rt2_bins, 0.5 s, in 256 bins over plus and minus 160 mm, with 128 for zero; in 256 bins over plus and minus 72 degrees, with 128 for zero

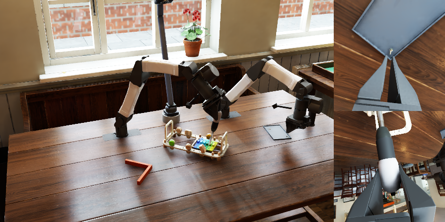R 409 65 207, 47 51 -72, -73 69 1, 34. L 396 488 43, 0 -1 -100, -34 94 -1, 9. Camera 1708 -642 952, -84 30 -44, 34 94 -1

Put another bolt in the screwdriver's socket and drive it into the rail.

0 128 127 125 128 128 128 174 130 131 121 129 128 126 224
